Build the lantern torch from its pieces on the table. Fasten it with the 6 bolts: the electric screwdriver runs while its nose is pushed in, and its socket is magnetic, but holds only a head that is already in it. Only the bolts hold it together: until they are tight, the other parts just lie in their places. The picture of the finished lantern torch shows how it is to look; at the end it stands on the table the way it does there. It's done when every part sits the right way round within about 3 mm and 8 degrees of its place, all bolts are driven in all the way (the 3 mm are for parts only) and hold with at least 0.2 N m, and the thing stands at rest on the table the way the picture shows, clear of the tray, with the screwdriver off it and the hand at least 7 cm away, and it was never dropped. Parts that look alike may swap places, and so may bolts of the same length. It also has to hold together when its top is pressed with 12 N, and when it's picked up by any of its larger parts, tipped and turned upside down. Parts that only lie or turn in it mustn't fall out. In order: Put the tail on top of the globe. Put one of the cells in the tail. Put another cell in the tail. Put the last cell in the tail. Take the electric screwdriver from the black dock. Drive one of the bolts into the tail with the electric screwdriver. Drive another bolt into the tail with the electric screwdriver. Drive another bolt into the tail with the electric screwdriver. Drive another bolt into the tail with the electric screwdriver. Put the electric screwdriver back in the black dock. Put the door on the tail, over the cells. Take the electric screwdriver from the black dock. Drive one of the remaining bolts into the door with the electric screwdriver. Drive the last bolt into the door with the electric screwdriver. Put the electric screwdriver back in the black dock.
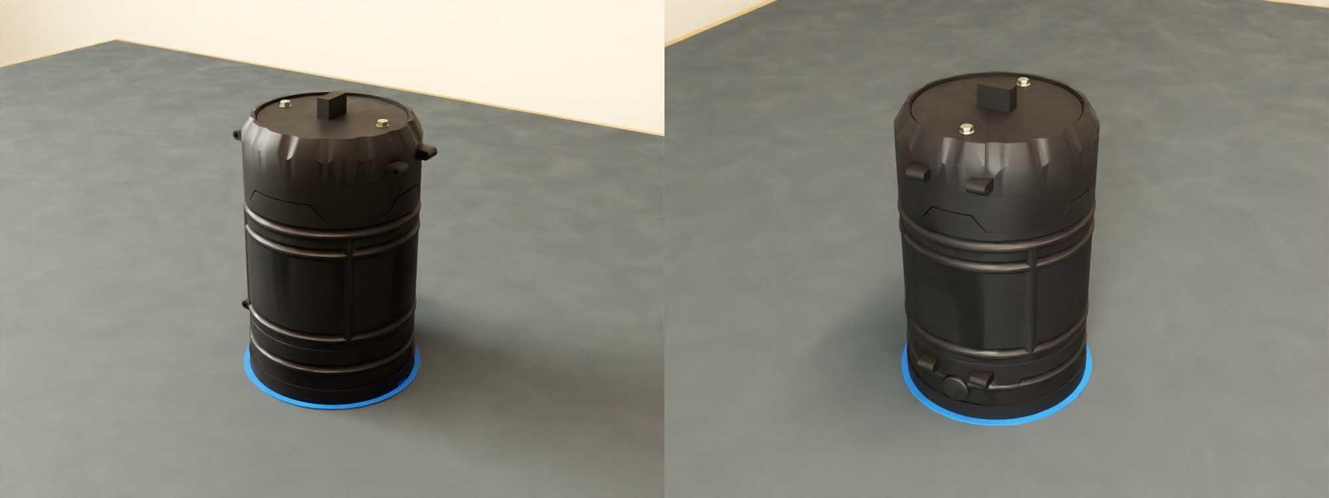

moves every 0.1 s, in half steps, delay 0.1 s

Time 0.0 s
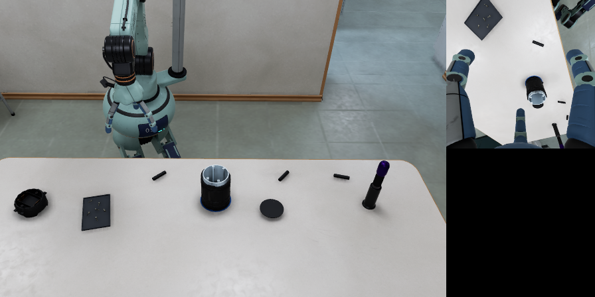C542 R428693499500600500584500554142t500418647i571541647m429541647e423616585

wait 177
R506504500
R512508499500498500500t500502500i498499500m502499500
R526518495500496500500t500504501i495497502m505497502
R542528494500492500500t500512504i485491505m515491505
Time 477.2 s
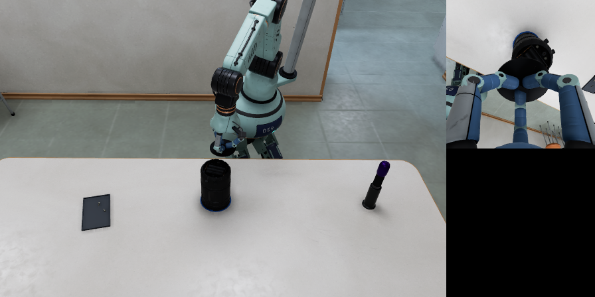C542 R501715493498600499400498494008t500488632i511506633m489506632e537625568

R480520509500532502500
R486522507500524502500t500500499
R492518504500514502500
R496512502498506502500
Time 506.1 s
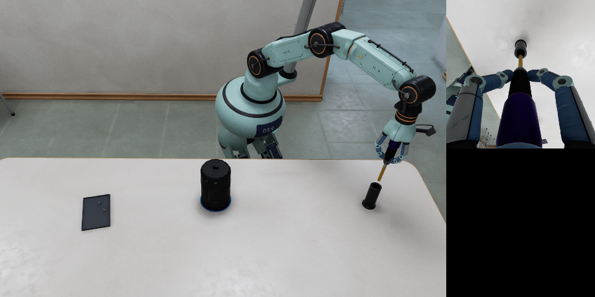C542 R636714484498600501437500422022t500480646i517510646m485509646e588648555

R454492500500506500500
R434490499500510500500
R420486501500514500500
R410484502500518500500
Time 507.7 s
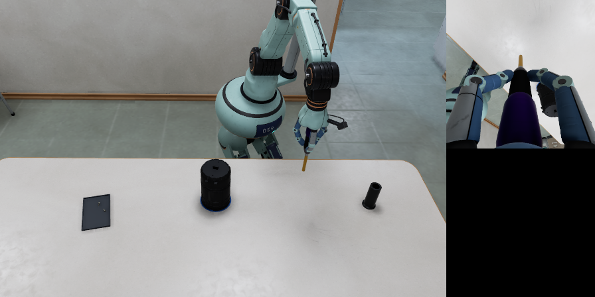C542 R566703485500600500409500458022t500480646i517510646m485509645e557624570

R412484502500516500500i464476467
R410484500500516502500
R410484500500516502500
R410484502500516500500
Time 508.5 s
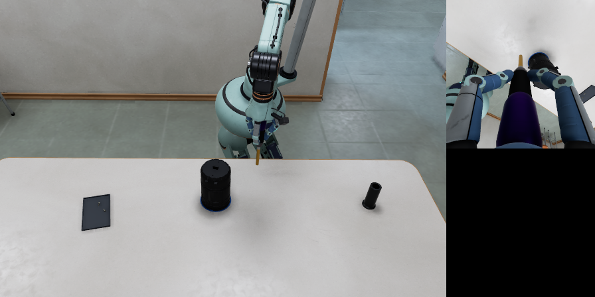C542 R529698486501600500402501480022t500480646i517510646m485509645e546623570

R410484502500520500500
R410484500500520502500
R408486502500522500500
R412488502500524500500
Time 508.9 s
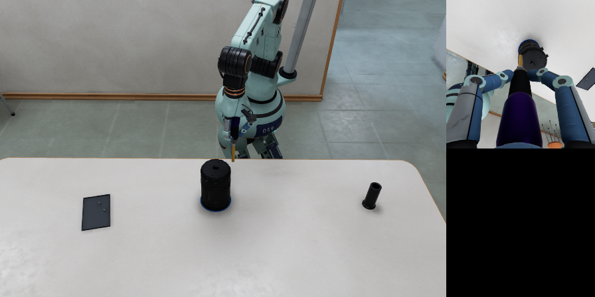C542 R508694486501600500400501495022t500480646i517510646m485509645e538626567

R420492503500522500500i463476467
R438494501500518502500
R460494500500512502500
R478496501500508500500
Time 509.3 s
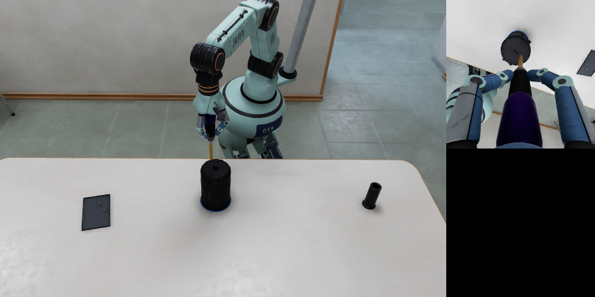C542 R489692487501600500401501513022t500480646i517510646m485509645e530629563

hold
R498498502500500502500
hold
R502498500
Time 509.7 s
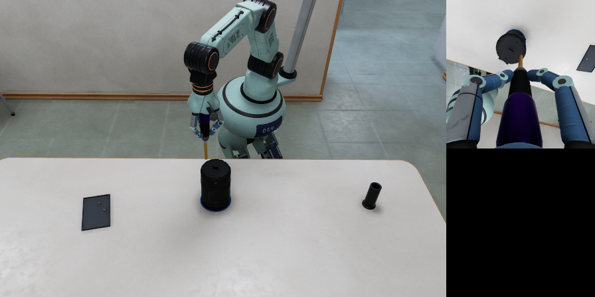C542 R486692487501600500401501516022t500480646i517510646m485509645e528630563

hold
Rt501532480
Rt501532480 B499498500
Rt501532480 B497495500
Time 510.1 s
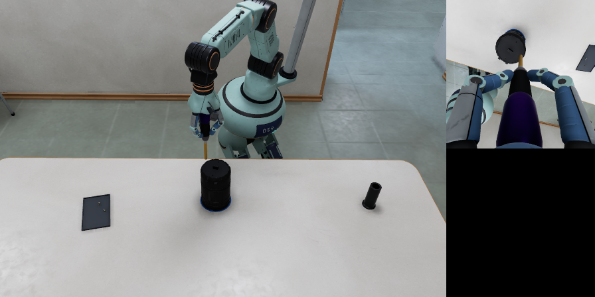C542 R486692487501600500401501516022t500480646i517510646m485509645e528630563

Rt501532480 B494491500
Rt501532480 B492487500
Rt501532480m535479469 B490483500
Rt501532480 B487479500
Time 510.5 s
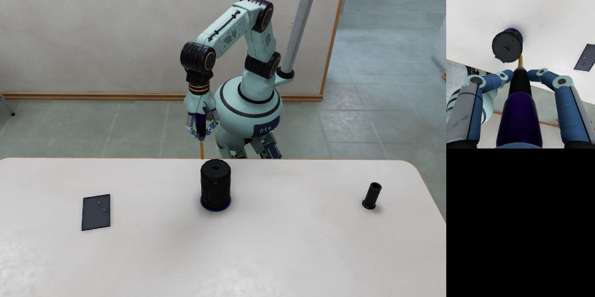C542 R482692487500600500401501516022t500480646i517510646m485509645e524630563

Rt501532480 B485477500
Rt501532480i463475466 B484474500
Rt501532480 B483471500
Rt501532480 B481468500
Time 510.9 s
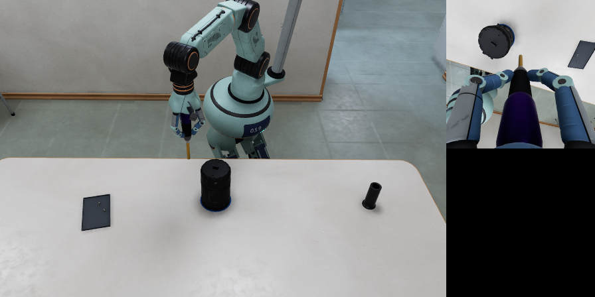C542 R470692487501600500401501516022t500480646i517510646m485509645e512630563

Rt501532480 B479466499
Rt501532480 B478465499
Rt501532479 B478464500
R500498500t501532479i463476466 B477463500
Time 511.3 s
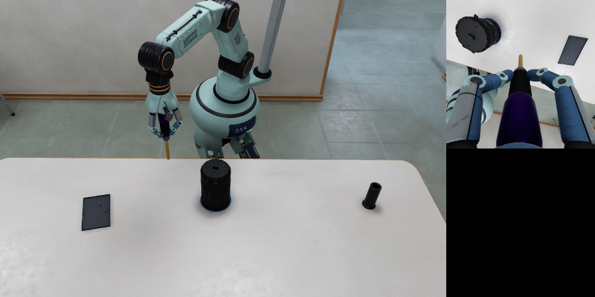C542 R453692487501600500401501516022t500480646i517509646m486509645e495630563

Rt501532479 B476462500
Rt501532480 B476461500
Rt501532480 B477462500
Rt501532480 B478463500
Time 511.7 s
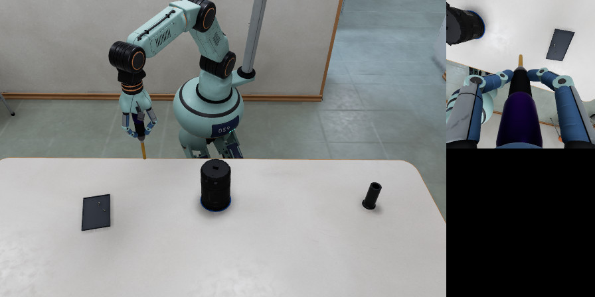C542 R436692487501600500401501516022t500480646i517509646m486509645e475630562

Rt501532480m534478469 B478464500
Rt501532480 B478465500
Rt501532480 B479466499
Rt501532480 B481468499
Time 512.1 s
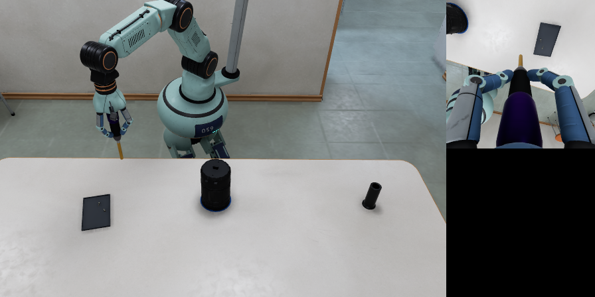C542 R415692486501600500401501516022t500480646i517509646m486509645e457630562

Rt501532480 B482470500
Rt501532480 B484474500
Rt501532480 B485476500
Rt501532480 B487479500
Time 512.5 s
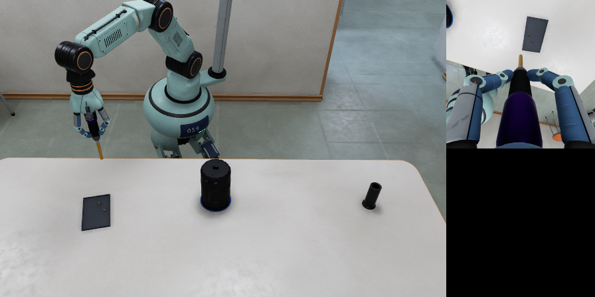C542 R399692486501600500401501516022t500480646i517509646m486509645e441630562

Rt501532480 B489482500
Rt501532480 B492486500
Rt501532480 B494490500
Rt501532480m534479470 B496494500
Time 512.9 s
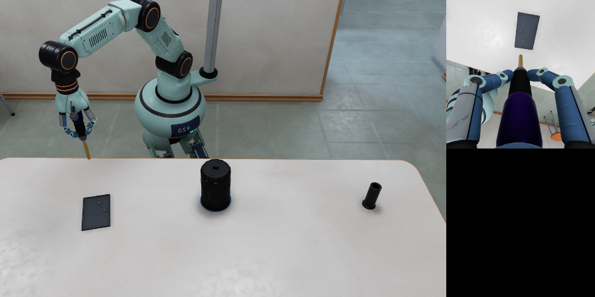C542 R389692486501600500401501516022t500480646i517509646m486509645e432630562

Rt501532480
Rt501532480
Rt501532480
Rt501532480m533478470
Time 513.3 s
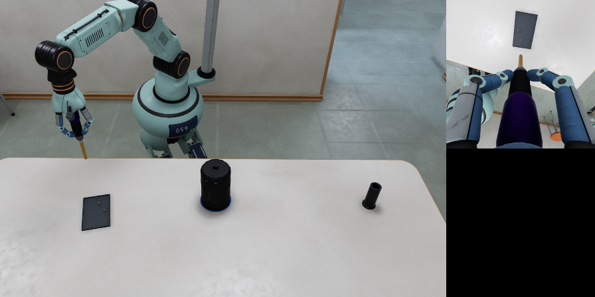C542 R388692486501600500401501516022t500480646i517509646m486509645e430630562

Rt501532480
Rt501532480
Rt501532480i462476465
Rt501532480
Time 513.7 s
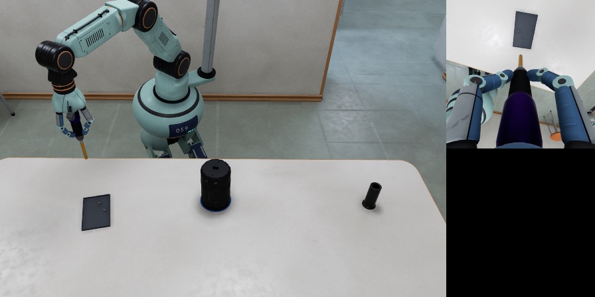C542 R388692486501600500401501516022t500480646i517509646m486508645e430630562

Rt501532480
Rt501532480
Rt501532480
Rt501532480
R500504500t501532480
R500514500t501532480
R500530500t501532480
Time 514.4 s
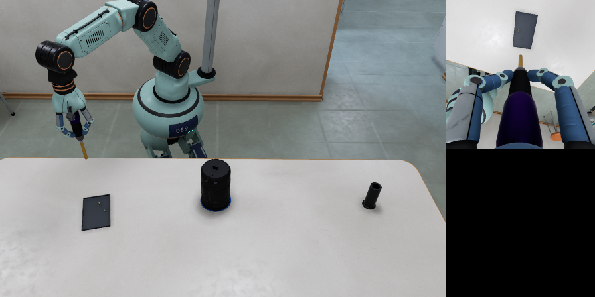C542 R388692486501600500401501516022t500480646i517509646m485508645e430630562

R496550498t501532480
R496568498t501532480
R498580500t501532480
R500586502t501532480
